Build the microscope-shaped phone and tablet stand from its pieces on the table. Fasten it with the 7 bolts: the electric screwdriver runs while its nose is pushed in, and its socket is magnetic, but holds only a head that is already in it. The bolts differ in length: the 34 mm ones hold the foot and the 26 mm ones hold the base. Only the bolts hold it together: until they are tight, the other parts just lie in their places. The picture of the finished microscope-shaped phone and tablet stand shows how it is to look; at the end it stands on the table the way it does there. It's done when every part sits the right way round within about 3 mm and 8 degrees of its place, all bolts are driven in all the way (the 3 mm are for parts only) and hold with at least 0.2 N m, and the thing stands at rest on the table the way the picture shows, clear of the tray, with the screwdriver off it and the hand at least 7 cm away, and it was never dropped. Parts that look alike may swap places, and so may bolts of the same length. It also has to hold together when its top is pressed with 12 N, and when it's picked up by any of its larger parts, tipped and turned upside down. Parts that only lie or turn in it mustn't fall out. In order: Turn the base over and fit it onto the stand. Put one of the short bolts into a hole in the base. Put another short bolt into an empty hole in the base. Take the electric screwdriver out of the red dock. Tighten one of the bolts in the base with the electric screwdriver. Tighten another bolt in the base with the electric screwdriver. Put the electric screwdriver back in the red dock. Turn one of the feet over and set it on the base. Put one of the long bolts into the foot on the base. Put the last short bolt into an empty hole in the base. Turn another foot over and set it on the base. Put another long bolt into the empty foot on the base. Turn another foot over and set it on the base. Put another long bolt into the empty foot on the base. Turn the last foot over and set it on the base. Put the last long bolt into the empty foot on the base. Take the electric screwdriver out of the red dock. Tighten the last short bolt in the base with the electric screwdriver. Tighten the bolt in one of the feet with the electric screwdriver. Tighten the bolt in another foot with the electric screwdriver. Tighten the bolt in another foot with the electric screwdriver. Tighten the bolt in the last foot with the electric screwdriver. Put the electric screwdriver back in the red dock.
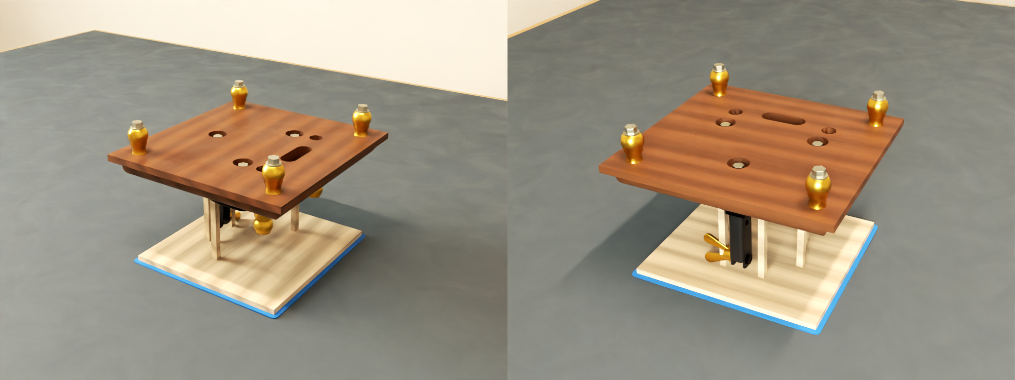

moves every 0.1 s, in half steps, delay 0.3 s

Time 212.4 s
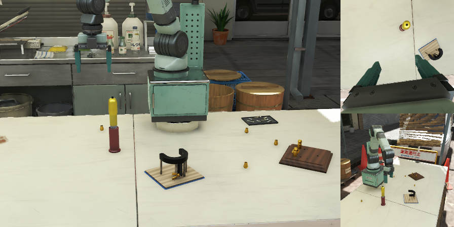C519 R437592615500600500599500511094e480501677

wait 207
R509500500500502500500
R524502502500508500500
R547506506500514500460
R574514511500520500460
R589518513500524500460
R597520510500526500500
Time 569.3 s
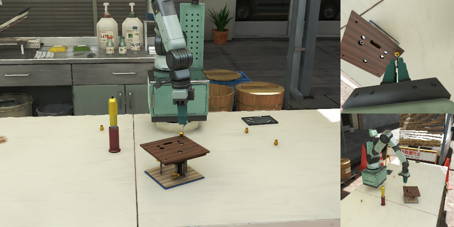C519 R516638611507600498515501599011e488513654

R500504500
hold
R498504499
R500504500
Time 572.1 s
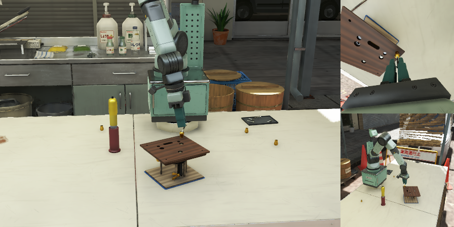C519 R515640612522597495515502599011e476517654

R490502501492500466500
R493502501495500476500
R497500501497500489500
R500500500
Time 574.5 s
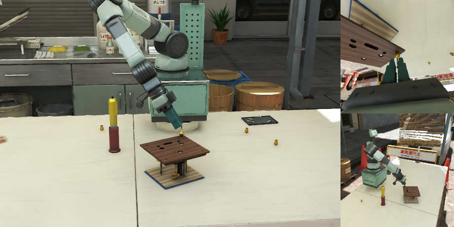C519 R513641612554583487516505599011e442535663

R500510500
R500508500
R500508500
R500508500
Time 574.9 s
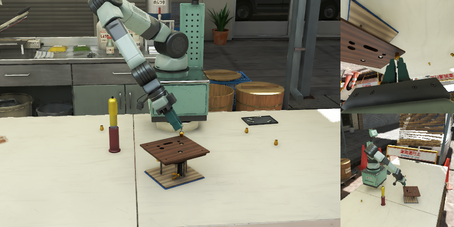C519 R513643612554583487516505599011e442536661

R500508500
R500508500
R500506500
R500504500
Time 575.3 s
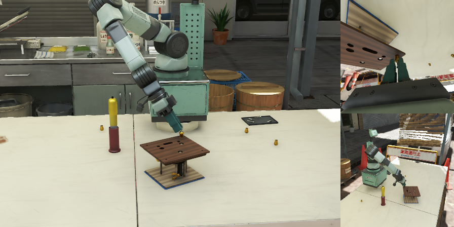C519 R513645612554583487516505599011e442537660

hold
hold
hold
hold
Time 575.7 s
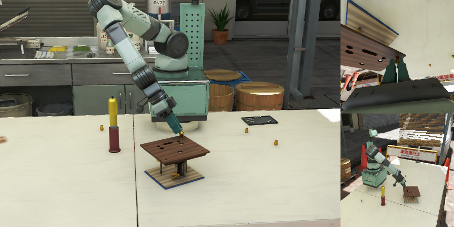C519 R513646612554583487516505599011e442538660

hold
hold
R500500500500500500514
R500500500500500500511
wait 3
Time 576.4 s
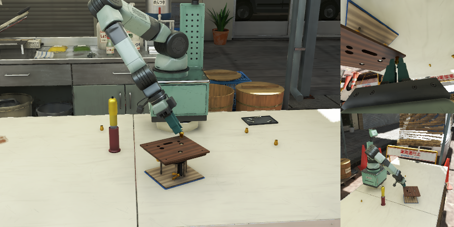C519 R513646612554583487516505599014e442538660

hold
hold
hold
hold
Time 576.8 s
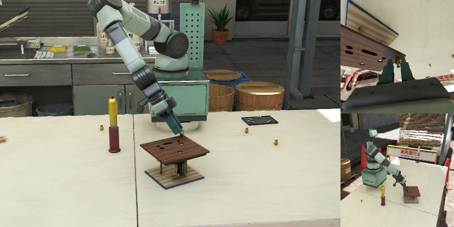C519 R513646612554583487516505599022e442538660

hold
hold
hold
hold
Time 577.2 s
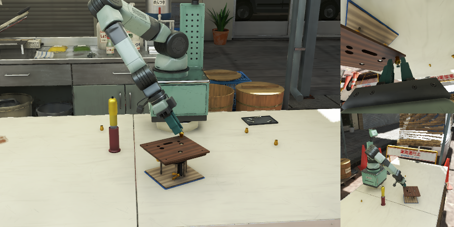C519 R513646612554583487516505599022e442538660

hold
hold
hold
hold
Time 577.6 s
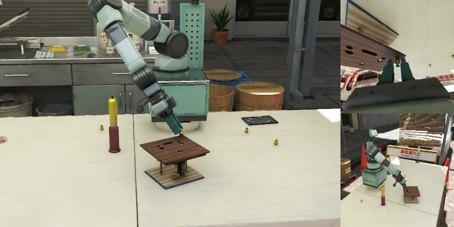C519 R513646612554583487516505599022e442538660

hold
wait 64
R502496501
R502488501
R508476507497504498500
